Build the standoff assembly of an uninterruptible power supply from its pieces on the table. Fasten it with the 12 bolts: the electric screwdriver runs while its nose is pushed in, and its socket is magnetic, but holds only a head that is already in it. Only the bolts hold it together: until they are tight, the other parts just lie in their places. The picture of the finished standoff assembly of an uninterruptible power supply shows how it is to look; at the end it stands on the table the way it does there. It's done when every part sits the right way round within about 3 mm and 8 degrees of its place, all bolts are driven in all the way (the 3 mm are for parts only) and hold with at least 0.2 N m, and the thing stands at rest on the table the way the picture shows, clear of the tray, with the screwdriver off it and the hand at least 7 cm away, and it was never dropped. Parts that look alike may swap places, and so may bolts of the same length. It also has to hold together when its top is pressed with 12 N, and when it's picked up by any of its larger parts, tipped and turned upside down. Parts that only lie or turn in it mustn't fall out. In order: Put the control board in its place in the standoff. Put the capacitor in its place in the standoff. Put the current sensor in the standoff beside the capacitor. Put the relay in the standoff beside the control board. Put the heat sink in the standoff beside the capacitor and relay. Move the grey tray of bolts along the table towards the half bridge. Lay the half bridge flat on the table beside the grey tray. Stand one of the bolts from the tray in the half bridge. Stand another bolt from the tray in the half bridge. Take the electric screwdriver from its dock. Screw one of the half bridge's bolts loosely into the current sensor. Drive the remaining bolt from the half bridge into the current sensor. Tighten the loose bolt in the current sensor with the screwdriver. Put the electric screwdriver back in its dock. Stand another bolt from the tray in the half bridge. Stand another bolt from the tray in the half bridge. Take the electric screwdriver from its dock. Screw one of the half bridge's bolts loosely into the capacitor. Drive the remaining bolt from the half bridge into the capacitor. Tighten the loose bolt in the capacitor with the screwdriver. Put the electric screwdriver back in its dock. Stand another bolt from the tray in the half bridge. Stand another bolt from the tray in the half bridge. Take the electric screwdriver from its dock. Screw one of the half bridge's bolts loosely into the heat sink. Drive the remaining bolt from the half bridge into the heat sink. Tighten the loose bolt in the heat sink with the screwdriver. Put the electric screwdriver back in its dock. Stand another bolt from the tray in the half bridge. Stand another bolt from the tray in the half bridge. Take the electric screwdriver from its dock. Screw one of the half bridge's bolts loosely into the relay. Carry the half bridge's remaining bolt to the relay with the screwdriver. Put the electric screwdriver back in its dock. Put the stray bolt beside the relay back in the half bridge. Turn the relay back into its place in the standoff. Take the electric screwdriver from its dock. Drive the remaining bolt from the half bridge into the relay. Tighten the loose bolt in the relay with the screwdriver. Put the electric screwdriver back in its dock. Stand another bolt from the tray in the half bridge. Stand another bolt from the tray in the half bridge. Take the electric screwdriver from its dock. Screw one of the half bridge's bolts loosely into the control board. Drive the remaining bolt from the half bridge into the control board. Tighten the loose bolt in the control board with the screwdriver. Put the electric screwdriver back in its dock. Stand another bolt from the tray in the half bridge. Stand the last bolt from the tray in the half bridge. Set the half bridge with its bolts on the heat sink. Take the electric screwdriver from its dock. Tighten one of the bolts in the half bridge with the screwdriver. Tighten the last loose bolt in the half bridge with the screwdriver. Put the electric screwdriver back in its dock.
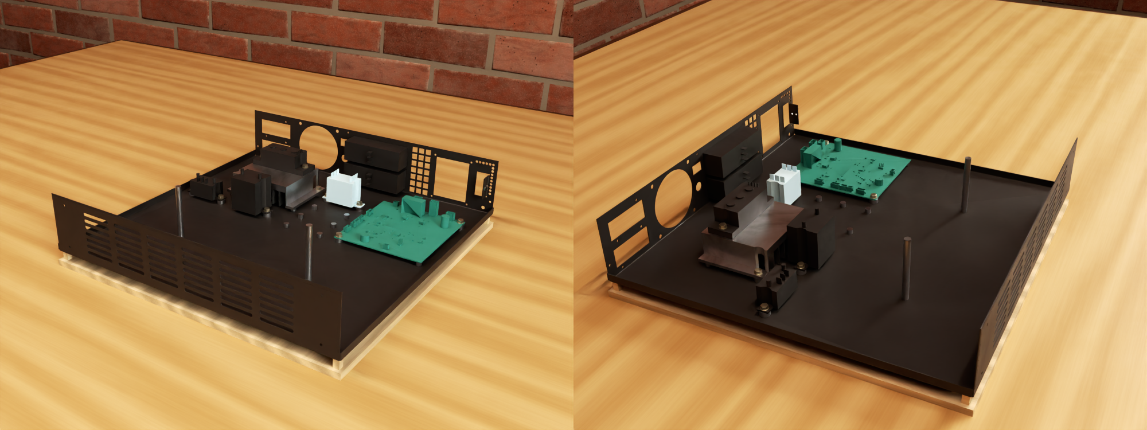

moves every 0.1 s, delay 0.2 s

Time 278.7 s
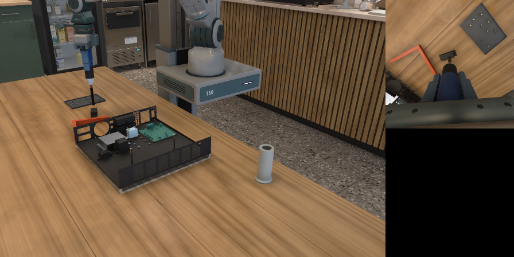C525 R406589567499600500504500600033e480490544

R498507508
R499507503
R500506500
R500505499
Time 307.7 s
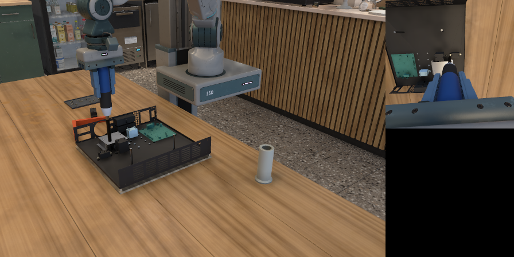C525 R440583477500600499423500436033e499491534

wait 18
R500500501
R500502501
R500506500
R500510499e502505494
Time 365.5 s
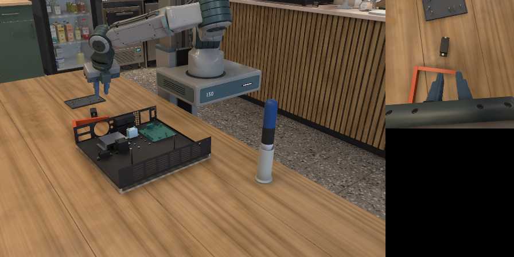C525 R422604544478590538585498553022e518530507

R527456478498487498500e538473520
R529461477498486498500
R533469474498484497505
R538478472498482497500e539482526
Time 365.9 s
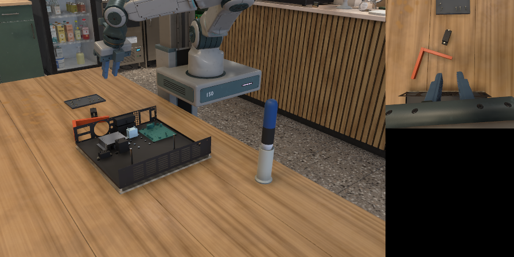C525 R433585535474592531573498568026e535517515

R541487470498480497500
R544495468497479496500
R545500466497478495504e532488529
R546501465498478495500
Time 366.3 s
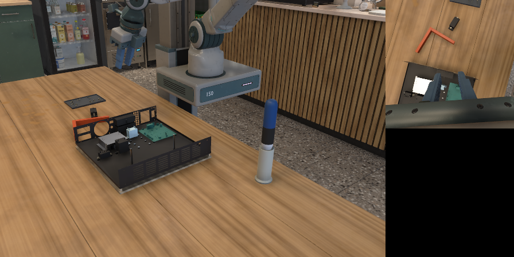C525 R448575524471593521554498584031e551509525

R547501463499477495500
R547500464498477495500
R547500465498478495504e517491523
R547500465499478495500
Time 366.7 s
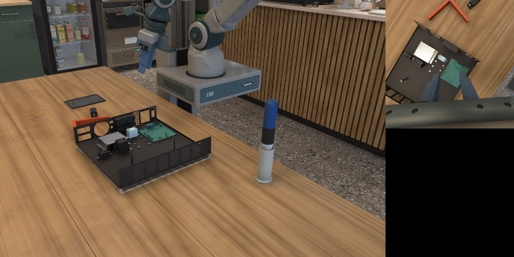C525 R467575510472596509525498597035e563504537

R548500465500477495500
R549500465500477495500e507494516
R550500465500478495504
R550500464501478495500
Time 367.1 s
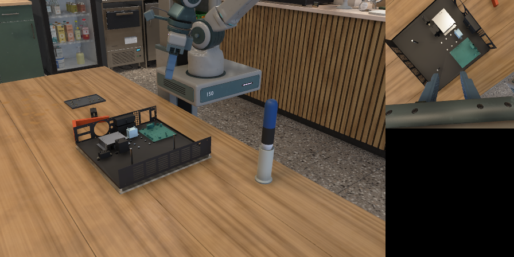C525 R486575495477597500493498600039e569501546

R548499465501478494500e500497503
R547498466501478494500
R548499467501477495507
R548498467502477496500
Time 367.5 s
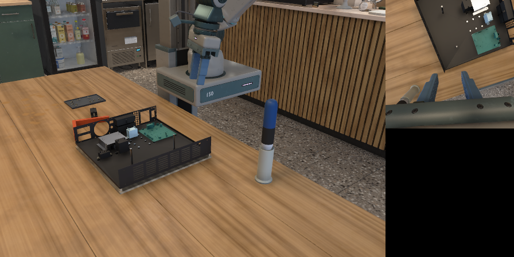C525 R506575481485599495462499593043e570500549

R547497466503478496505e497506489
R547495465503478496500
R547495466503478496505e496511483
R547494468503478496500
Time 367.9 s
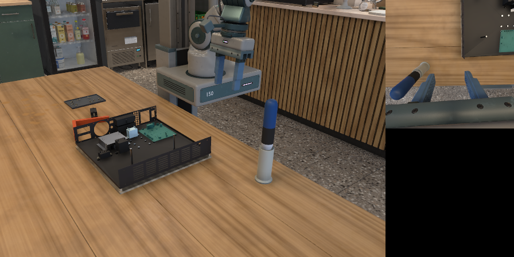C525 R526574467492600495435499576055e569500547

R542496473503481496500
R531497479502485497500
R518497488501491498500
R508498495
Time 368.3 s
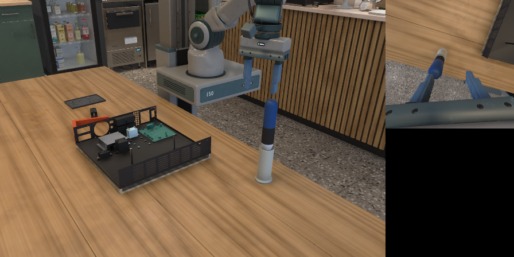C525 R545572454498600498415499553060e567505540

R502499499500499500505
R500500500500500500500
hold
hold
R499500500500500500505
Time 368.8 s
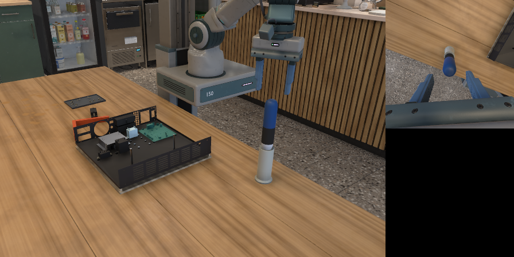C525 R549571451500600499411500545060e566507537

R499499500500500500497
hold
R500500500
hold
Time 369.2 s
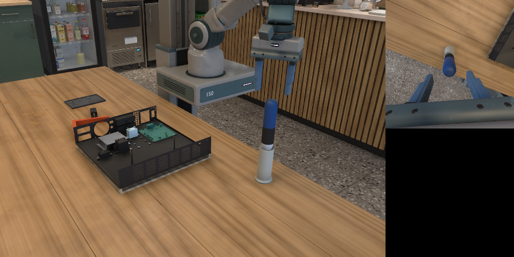C525 R549571451500600499411500546062e566507537

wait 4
R500503500
R500508501499500500495e505504501
R501517501
R502525501500500500494
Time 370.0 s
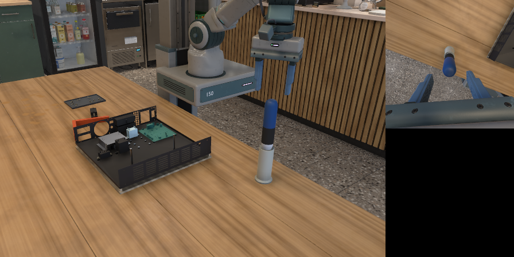C525 R549571451500600499411500546062e566507537

R501531500
R499534499500500500494
R499533499
R500533501e507514495
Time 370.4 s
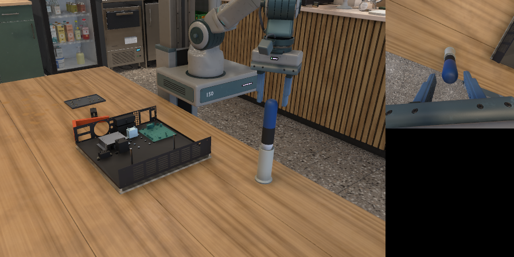C525 R550580451500600499411500546052e569510536

R500529501
R501522501
R500513500
R500507500500500500503
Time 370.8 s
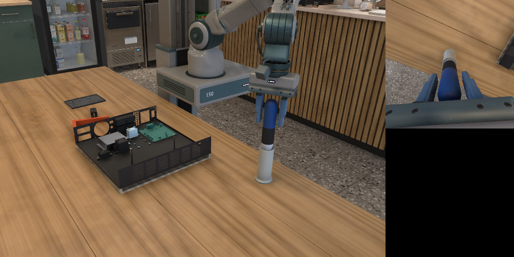C525 R550594451500600499411500546046e571515534

R500503500
R500501500500500500496
hold
hold
